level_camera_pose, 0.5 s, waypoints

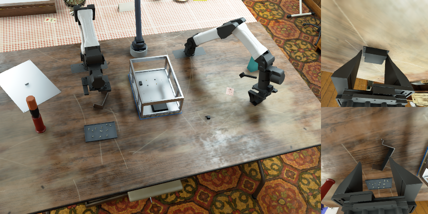R -213 1227 1091, 0 100 0, 96 0 28, 75. L 634 1292 1143, 18 95 -25, 80 1 60, 64. Camera 2071, 7 78 63, 100 -9 0
R447807523500600500596500528075 L658823536518595475580501560064

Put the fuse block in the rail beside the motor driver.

L658823536518595475580501560052
